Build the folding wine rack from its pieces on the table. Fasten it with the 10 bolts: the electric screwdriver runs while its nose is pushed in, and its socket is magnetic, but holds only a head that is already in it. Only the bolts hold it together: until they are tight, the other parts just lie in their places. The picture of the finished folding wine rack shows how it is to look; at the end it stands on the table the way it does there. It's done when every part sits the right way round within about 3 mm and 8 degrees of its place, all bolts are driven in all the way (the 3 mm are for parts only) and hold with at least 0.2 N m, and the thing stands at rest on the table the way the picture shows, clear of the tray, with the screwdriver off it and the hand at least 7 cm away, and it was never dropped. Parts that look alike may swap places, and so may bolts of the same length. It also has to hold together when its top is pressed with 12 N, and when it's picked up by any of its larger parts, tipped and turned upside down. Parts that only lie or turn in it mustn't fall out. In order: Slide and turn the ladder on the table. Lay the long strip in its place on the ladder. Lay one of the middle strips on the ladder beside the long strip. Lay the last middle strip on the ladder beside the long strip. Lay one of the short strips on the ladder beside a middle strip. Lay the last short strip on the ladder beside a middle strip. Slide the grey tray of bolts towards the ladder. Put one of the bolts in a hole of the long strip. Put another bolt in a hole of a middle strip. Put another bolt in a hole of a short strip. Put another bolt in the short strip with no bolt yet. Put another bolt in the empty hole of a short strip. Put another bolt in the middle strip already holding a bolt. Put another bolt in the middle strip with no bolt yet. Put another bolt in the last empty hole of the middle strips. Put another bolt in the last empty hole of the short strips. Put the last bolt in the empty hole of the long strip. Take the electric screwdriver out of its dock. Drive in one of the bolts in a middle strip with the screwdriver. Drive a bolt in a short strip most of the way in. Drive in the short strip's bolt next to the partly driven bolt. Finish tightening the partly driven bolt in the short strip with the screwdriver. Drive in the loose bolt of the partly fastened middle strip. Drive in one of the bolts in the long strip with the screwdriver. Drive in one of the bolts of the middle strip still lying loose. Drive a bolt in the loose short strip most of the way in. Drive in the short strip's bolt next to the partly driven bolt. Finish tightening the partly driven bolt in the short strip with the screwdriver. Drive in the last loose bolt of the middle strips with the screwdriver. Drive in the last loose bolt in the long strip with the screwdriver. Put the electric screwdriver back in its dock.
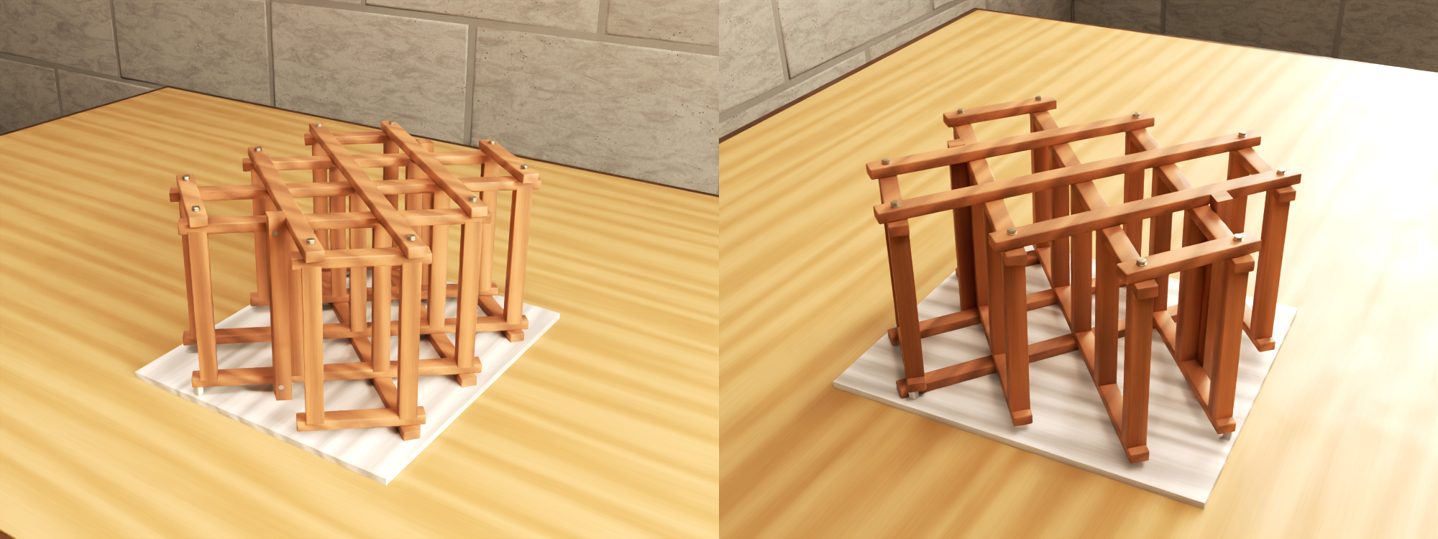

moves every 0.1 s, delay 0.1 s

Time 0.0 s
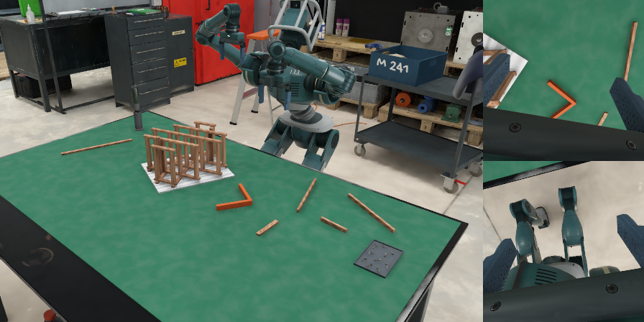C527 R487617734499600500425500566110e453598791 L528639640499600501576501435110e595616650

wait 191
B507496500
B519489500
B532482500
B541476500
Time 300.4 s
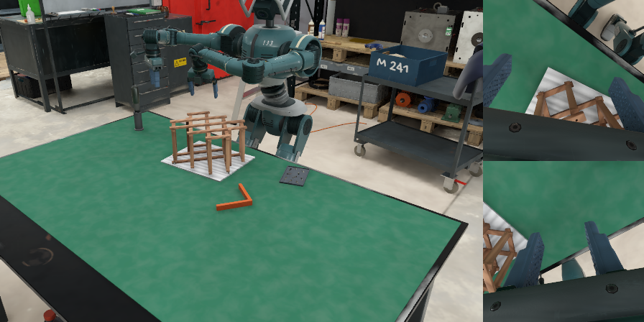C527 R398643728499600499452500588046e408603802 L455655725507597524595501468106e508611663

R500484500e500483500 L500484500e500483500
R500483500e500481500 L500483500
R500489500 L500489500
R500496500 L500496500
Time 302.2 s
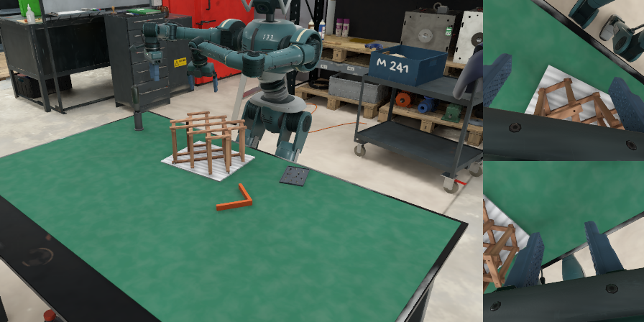C527 R398636728499600499452500588046e408597802 L455648725507597524595501468106e508604663

L511502490502498499495
L522503482503496499500
L531504475504495499494
L536504471505494499500
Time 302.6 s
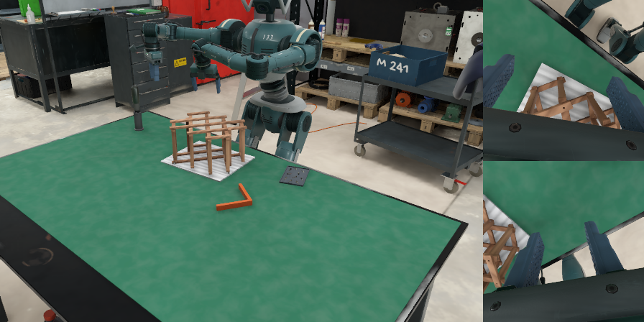C527 R398636728499600499452500588046e408597802 L462650719507596528596501472097e518607653

L538504469506494498495e545508467
L538505468506494498500
L539506468505494498495
L539507469505494498500
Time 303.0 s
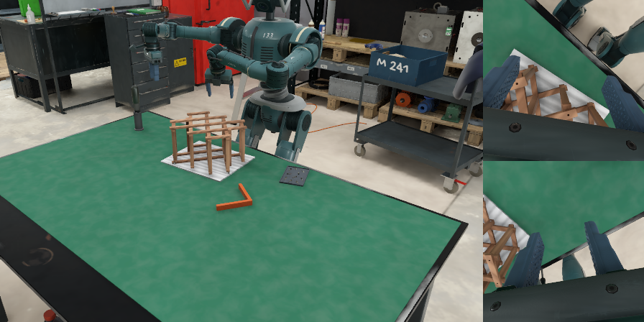C527 R398636728499600499452500588046e408595802 L479652705505593537598502482086e540612640

L538506468506493498494
L539505468506493499500
L539505469506494499495
L538505469506494499500
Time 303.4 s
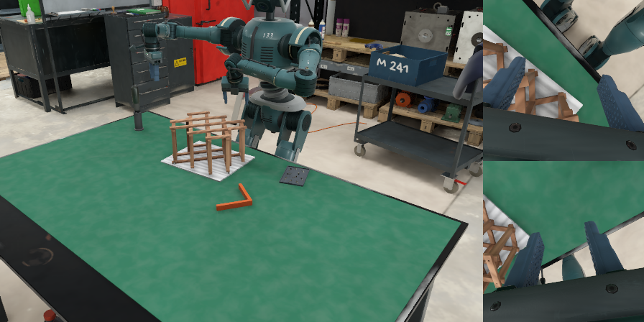C527 R398636728499600499452500588046e408595802 L497654691502589545600501492075e566615634

L538505468505494499494
L538504468505494499500
L538504468506494499495
L538505468506494500500
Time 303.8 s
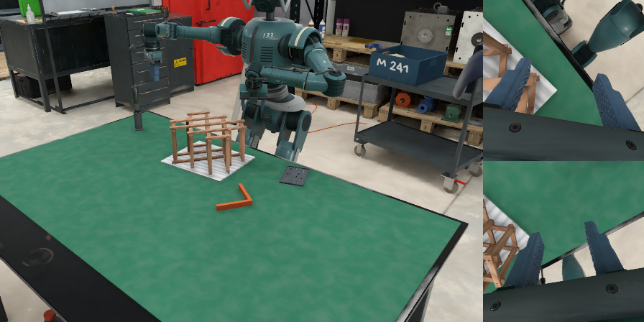C527 R398636728499600499452500588046e408595802 L511656679499585552600501501068e586614636

L538506469505494500494
L538505468505493500500
L538504469506493500495
L538504469506494500500
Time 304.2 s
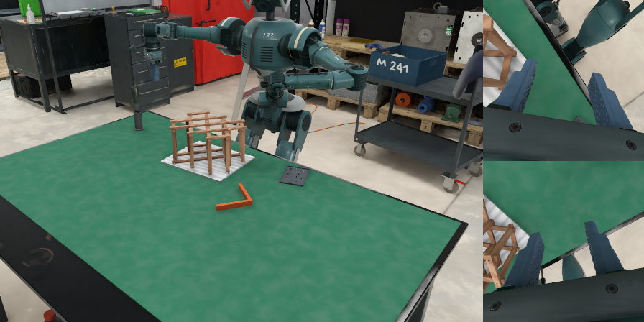C527 R398636728499600499452500588046e408595802 L531658664491580560599501513053e611609645

L537505469505494500495
L537506469505494500500
L536507470506494501494
L528515476506494501500
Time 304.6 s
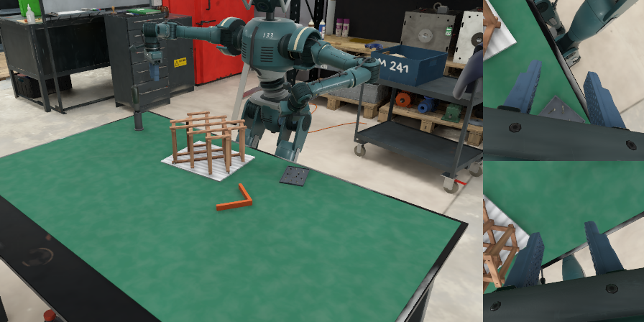C527 R398636728499600499452500588046e408595802 L547660650485574565598501522043e620604651

L519525483505494501495
L510537490505493501500
L503545497505493501494
L499549500505494501500
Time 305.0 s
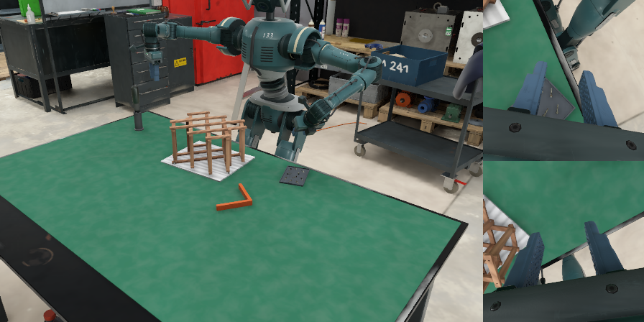C527 R398636728499600499452500588046e408595802 L555673643476568570595501532032e619608651

L498549500505494502496
L499548501505494502500e485521493
L499544501504494502500
L498534499503495501500
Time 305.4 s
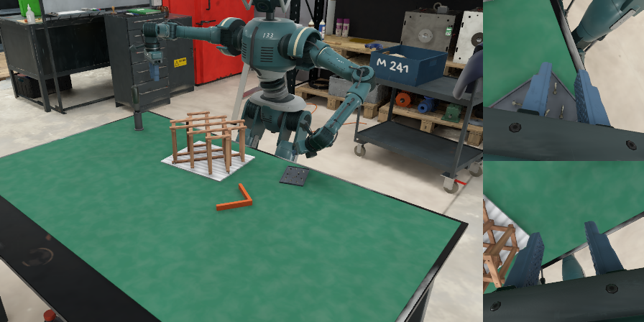C527 R399637728499600499452500588046e408596802 L554692644468561572592500540026e614616648

L500523500502497501500
L500512500
L500504500499499500503
hold
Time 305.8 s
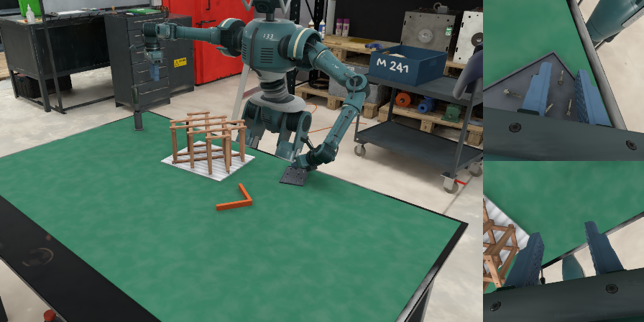C527 R398636727499600499452500588046e408596802 L554703643463558573590501544026e610622647

L501499500500500499497
hold
hold
hold
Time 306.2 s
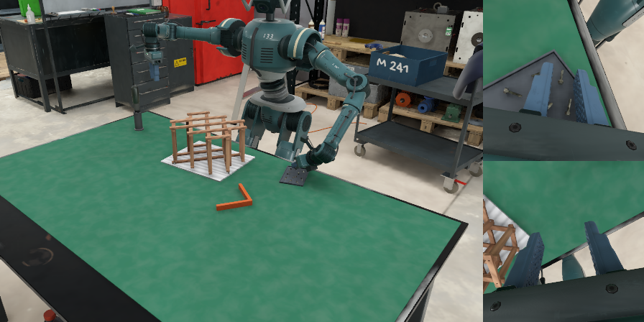C527 R398636728499600499452500588046e408596802 L554703643464559572589500545024e610622647

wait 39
L499501500500500500497
L499502501
L500503501500499500492
L500503501
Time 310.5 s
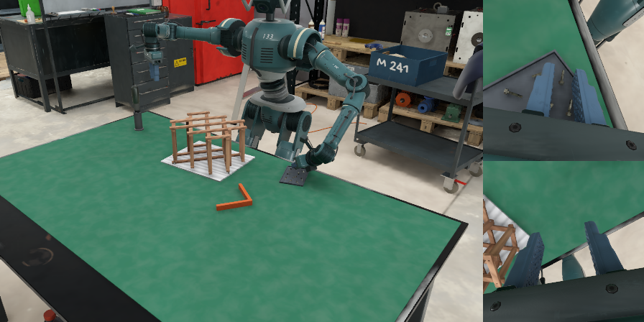C527 R398636728499600499452500588046e408596802 L554704644464559572589500545016e610622647

L500504501
L499504501500499500500
L499504500
L500503499
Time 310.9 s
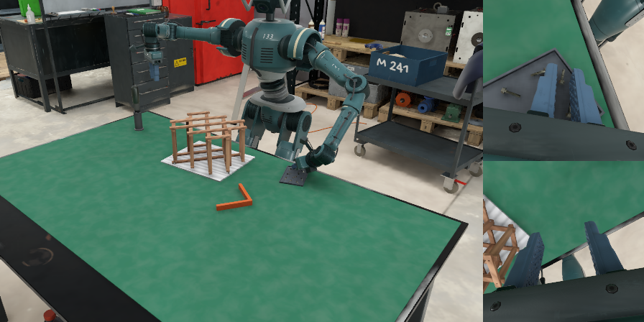C527 R398636728499600499452500588046e408596802 L554706644463559572589500546015e609623647

L500502500500500501503
L500502500
L500502500500500500497
L500502500
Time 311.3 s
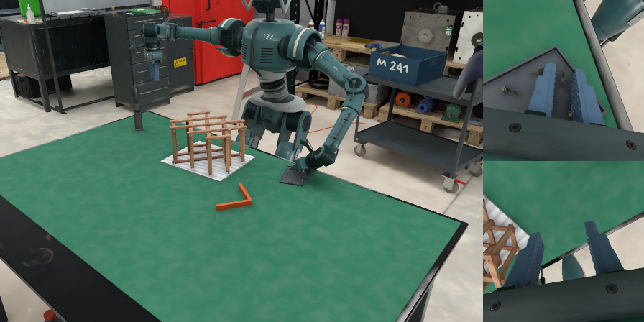C527 R398636728499600499452500588046e408596802 L554706644462558572589501546018e609624647

L500502500
L500500500
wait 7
L500501500500500500487
hold
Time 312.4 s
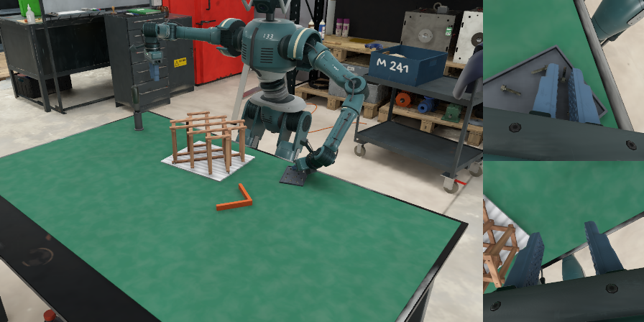C527 R398636728499600499452500588046e408596802 L554707644462559572589501546013e609624647

hold
hold
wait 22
L499497500
L498491501499500500500
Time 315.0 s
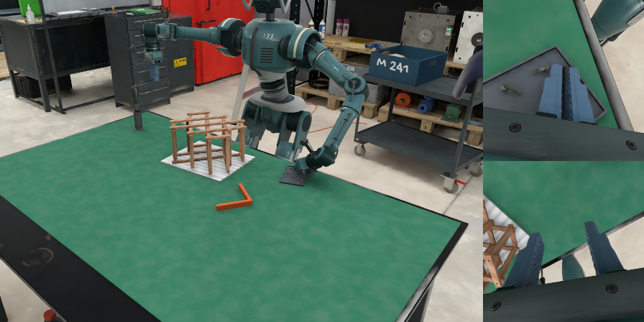C527 R398636728499600499452500588046e408596802 L554706644462558572589500546006e609624647

L493481501497502499500
L486473502494504497500
L478468503491505496500
L472465504489507495500
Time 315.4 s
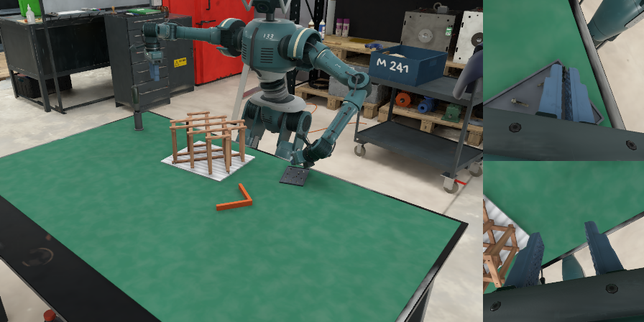C527 R399636728499600499452500588046e408596802 L550699644466563570590501543006e612619647

L470464504488508495500
L469463504487508495500
L468464504487508496500
L467464504487508497500
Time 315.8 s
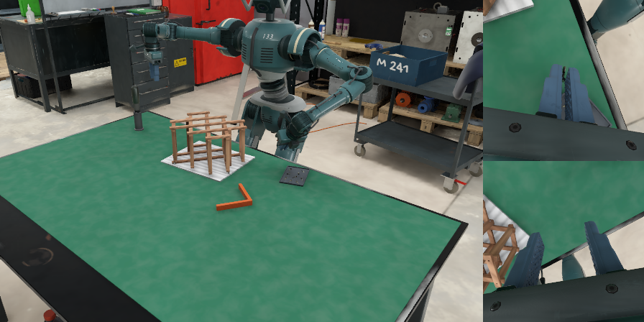C527 R398636728499600499452500588046e408596802 L536681646480579558595501531006e609613645

L468464504487507497500
L468463504487507497500e473493486
L467465503487508497500
L465467503486508497500
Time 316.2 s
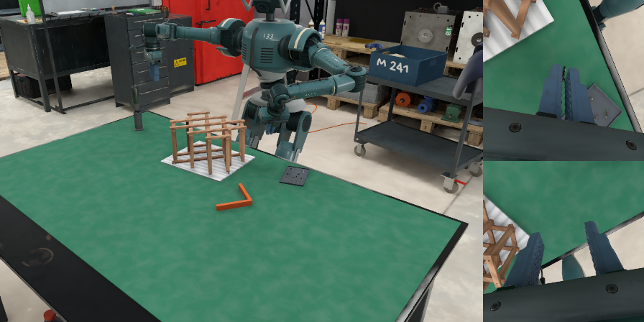C527 R399636728499600499452500588046e408596802 L521665648491590542598501520006e598610638

L462474504486508498500
L459483505486508499500
L456492505487508499500
L452498505487508500500
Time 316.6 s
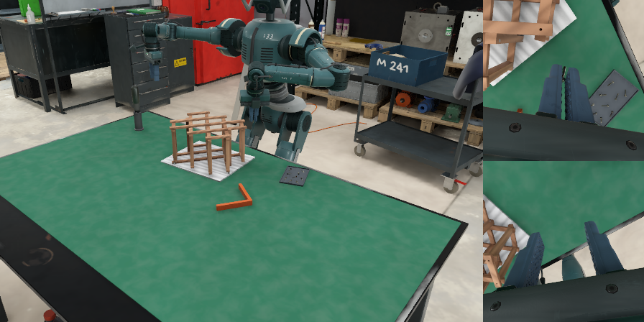C527 R398636728499600499452500588046e408596802 L506656649497597525600501509006e583609634

L449500505486508501500e444493500
L449500506485507501500
L449500506485507501500
L448501506486508502500
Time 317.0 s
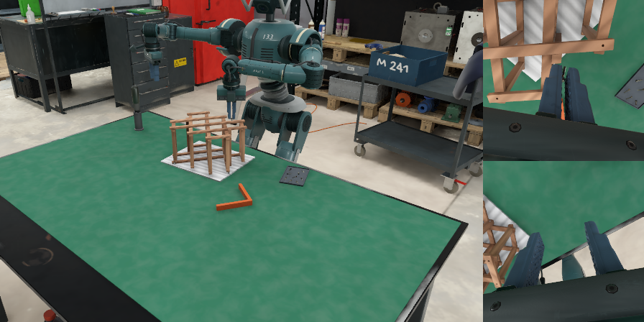C527 R398636728499600499452500588046e408596802 L482655652500600501600500496006e552606635

L448503506486508502500
L448504506486508503500
L448505505486508503500e455493524
L449505505486508503500
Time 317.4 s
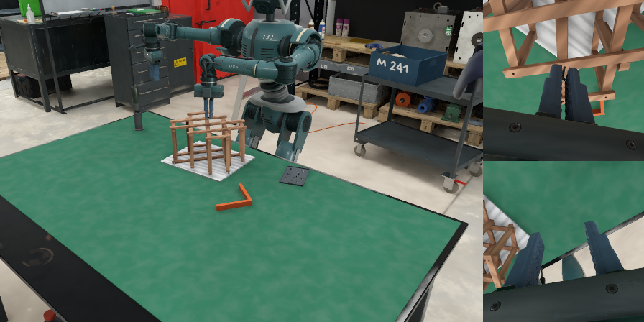C527 R398636728499600499452500588046e408596802 L461656654497598483599501485006e535604641

L449505506486508504500
L448506506487509505500
L455505504489508504500
L465506503491506503500
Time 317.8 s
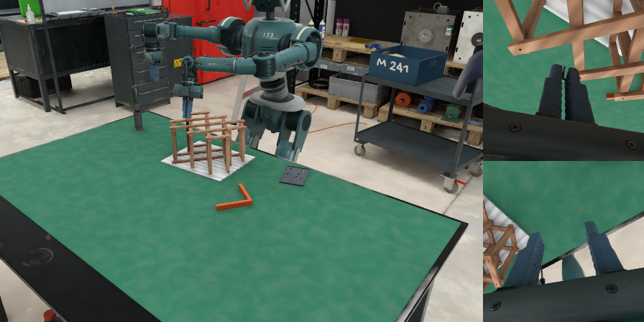C527 R398637728499600499452500588046e408595802 L439658656489593464596501473006e516603654

L478506502494503503500
L491506500
L498505499499501501500
L500504499500501500500
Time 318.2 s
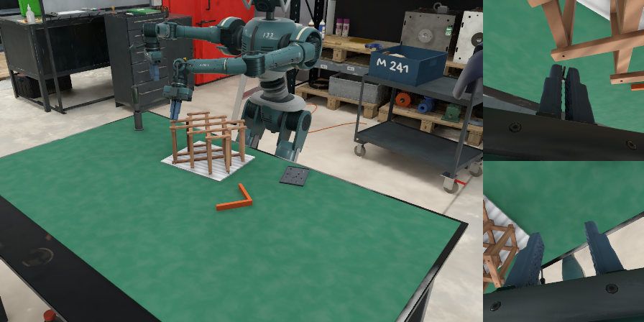C527 R398636728499600499452500588046e408595802 L428660657484588455595501468006e509604662

hold
hold
hold
hold
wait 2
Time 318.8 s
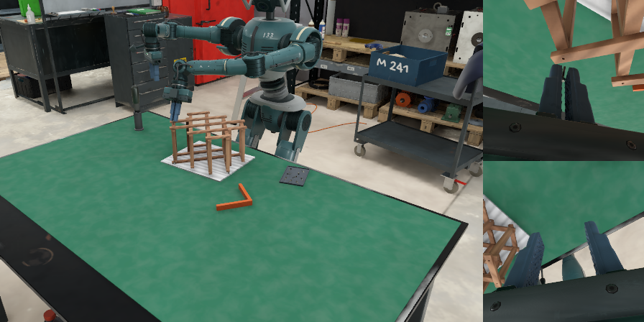C527 R398636728499600499452500588046e408595802 L428661657484588456595501467006e509605662

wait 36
L499501500500500501500
L499502500
L500503501501500502500
L500504501501500503500
L499504500501500503500
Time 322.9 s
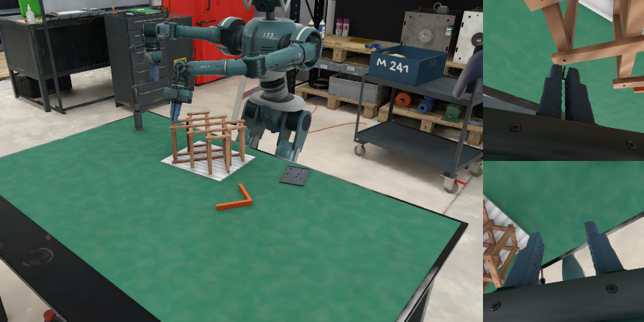C527 R398636728499600499452500588046e408595802 L428662657482588456594503467006e510605662

L499504500501500502500
hold
L500502500
hold
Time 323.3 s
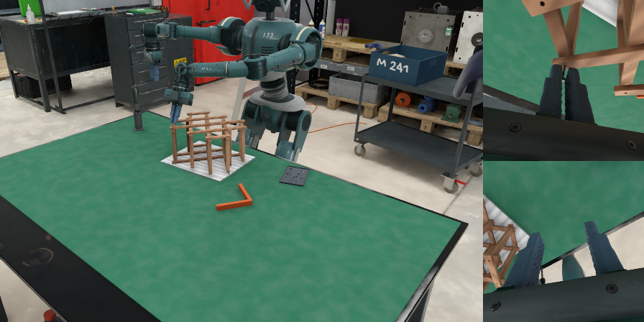C527 R398636728499600499452500588046e408595802 L428664657479588457594506467006e511606661

L500502500
hold
L500501500
L500502500
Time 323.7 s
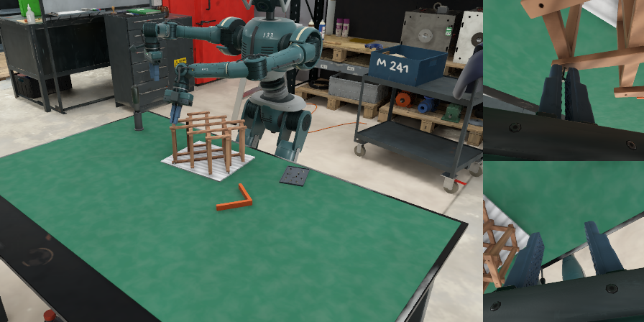C527 R398636728499600499452500588046e408595802 L428664657479588457594506467006e511607661

L500503500
L500503500
L500502500
hold
